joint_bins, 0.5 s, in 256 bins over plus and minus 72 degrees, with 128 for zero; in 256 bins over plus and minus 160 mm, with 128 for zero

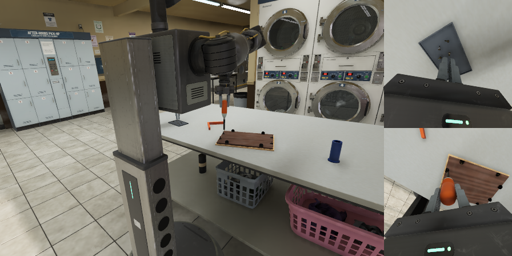R joints 102 -6 -111 78 -70 16 -55, 533 20 206, 0 1 -100, 77 -64 -1, 34. L joints 71 46 -86 61 -74 -6 144, 563 471 49, 0 -1 -100, -65 76 -1, 5. Torso joints 767. Base. Camera -520 -654 492, 70 63 -32, 66 -75 -5

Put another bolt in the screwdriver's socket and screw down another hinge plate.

128 128 128 128 128 128 128 56 128 128 128 127 128 128 129 18 128 128 128 128
